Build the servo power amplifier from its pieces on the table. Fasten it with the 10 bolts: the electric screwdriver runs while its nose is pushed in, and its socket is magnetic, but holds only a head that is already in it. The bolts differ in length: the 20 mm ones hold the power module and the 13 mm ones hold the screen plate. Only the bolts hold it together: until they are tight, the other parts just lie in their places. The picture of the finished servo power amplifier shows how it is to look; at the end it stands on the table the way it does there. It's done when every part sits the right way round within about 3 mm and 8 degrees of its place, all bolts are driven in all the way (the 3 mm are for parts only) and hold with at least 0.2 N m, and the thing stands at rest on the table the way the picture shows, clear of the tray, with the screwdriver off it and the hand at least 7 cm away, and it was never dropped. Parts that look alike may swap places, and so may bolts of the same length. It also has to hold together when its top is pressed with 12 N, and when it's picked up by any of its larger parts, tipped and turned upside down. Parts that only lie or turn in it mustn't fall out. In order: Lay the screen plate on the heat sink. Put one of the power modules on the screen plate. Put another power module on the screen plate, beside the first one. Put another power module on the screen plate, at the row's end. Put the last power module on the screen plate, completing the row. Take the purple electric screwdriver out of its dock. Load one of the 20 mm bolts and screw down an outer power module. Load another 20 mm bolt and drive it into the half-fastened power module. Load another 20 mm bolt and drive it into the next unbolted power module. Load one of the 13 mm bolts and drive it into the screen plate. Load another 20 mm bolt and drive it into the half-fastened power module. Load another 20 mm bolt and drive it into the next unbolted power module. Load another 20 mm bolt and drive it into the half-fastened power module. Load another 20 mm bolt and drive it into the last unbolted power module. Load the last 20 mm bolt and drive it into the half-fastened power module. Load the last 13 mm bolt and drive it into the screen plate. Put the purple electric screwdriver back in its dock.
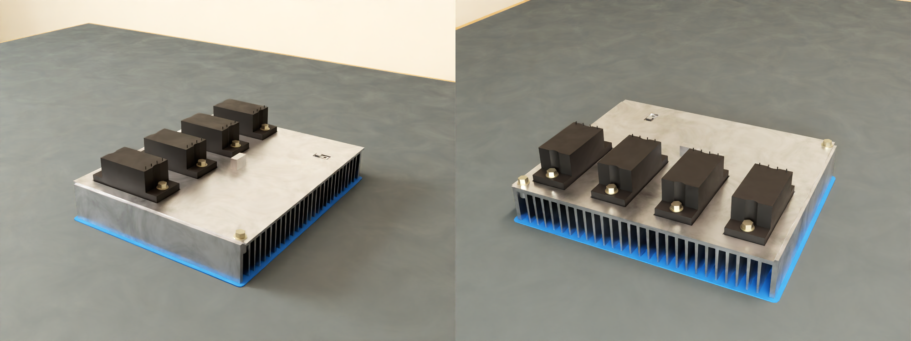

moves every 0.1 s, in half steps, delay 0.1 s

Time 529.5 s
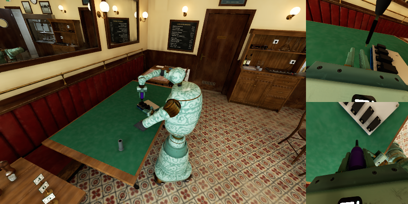C531 R470684578501600500599499515037e528620619 L475718560421515559560500580015e484693468

R467492590 L456500431
R465494596 L451504429e467472433
R463498597 L450506431
R462508596 L456506439
R460514592 L463504449
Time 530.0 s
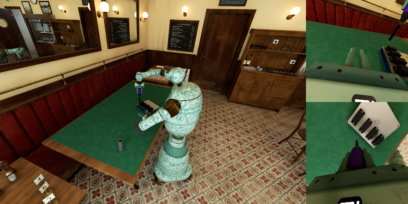C531 R460684603501600500599499515037e530621621 L463719541421515559560500580015e476687450

R463528583 L472502463
R468540572 L484498476
R479546552 L494498489
R490546531 L498498496
R496542513
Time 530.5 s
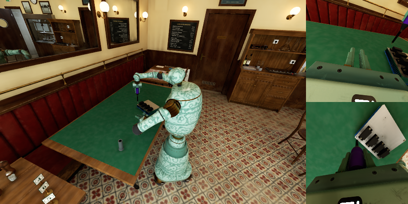C531 R452694623501600500599499515037e524629616 L457720534421515559560500580015e474682441

R499532501
R500520497
R503508497
R503502497
hold
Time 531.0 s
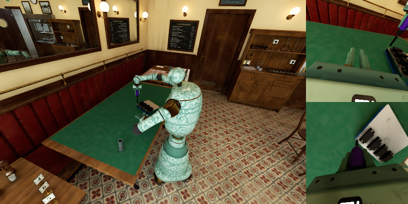C531 R451701623501600500599499515037e522634616 L457720534421515559560500580015e474682441

hold
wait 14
R503498500
R503502500
R503502500
R501502501
